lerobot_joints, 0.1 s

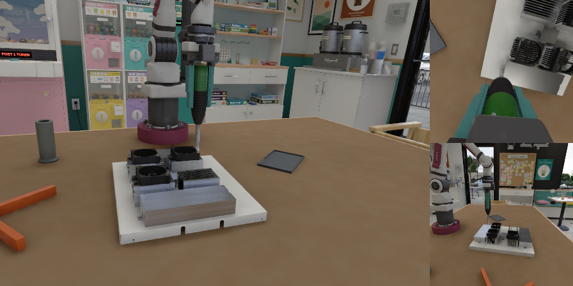R joints -1 6 127 -15 55 -17, 288 5 173, 1 0 -100, 6 -100 0, 37. Camera 949 -277 298, -85 43 -30, 43 90 5
{"j1.pos": -0.9, "j2.pos": 6.2, "j3.pos": 126.7, "j4.pos": -14.5, "j5.pos": 54.8, "j6.pos": -17.2, "grip.pos": 46}

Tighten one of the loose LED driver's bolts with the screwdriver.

{"j1.pos": -0.9, "j2.pos": 6.2, "j3.pos": 127.1, "j4.pos": -14.4, "j5.pos": 54.3, "j6.pos": -17.1, "grip.pos": 34}
